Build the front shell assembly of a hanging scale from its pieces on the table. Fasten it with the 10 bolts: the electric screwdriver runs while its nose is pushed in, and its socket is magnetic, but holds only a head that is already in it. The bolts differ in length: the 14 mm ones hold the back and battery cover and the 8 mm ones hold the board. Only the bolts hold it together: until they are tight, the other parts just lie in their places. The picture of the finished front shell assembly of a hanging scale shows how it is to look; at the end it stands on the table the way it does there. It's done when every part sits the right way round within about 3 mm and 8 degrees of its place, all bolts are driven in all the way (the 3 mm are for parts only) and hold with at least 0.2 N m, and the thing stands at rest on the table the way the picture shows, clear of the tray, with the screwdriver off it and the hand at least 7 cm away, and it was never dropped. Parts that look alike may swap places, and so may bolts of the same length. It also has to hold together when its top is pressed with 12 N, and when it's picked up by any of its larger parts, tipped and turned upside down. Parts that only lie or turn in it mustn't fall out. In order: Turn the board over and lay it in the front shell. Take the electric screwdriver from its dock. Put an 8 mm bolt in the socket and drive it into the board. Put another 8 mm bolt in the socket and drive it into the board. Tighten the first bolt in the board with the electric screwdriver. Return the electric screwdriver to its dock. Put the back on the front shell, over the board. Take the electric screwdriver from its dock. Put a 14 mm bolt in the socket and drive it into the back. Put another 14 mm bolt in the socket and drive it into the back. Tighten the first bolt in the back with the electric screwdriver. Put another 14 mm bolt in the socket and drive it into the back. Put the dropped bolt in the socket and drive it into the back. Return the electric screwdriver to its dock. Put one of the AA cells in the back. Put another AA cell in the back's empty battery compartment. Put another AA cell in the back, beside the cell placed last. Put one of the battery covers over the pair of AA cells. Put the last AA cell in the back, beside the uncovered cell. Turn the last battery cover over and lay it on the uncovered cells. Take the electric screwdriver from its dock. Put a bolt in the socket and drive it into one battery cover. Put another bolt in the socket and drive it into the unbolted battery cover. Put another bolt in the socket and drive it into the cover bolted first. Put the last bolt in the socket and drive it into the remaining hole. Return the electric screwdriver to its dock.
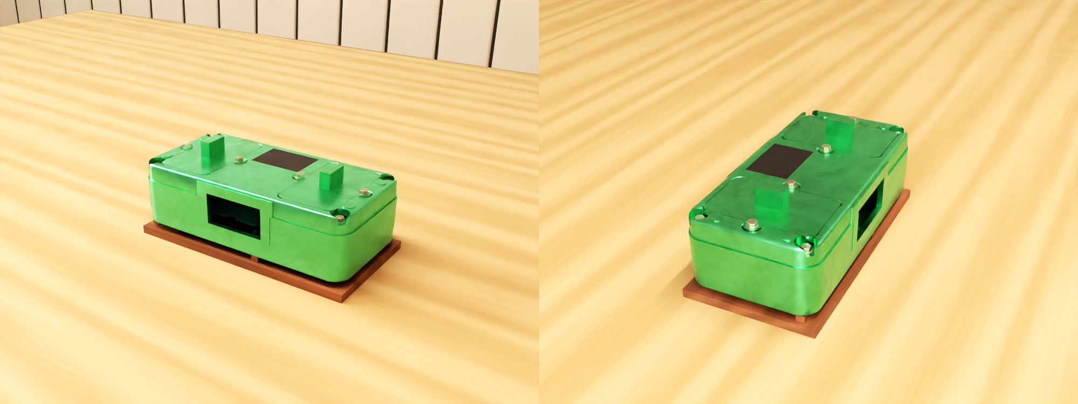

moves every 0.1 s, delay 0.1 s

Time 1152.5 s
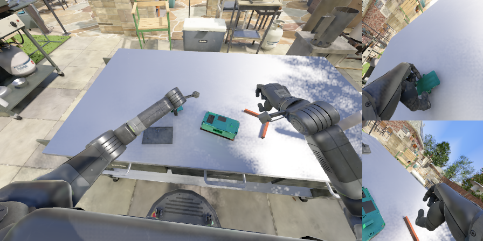C554 R577600344505588547488454588012t517527607i517566608m506543574r490540566l479539559e616603241 L489645373500600501532501405023t516480606i517427607m506456571r490460563l479460557e435606298 E506551

Lr500499498
hold
Lm500500499
hold
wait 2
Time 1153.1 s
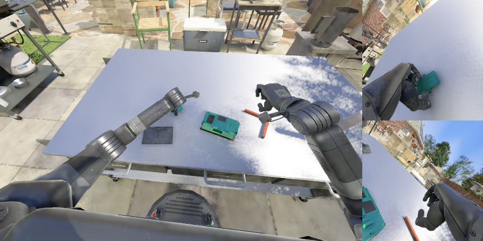C554 R577600344505588547488454588012t517527607i517566608m506543574r490540566l479539559e616603241 L489645373500600501532501405022t517479606i517427608m506456568r490459561l479459555e435606298 E506551

Rt500499500i500501500
R498499500499500501500 L499498499
R497498500499500503500 L499496499
R494497500497499507500 L499492500
R491496501496499512500 L499486500t499497499
R489495503494499517500 L499481500e498492506
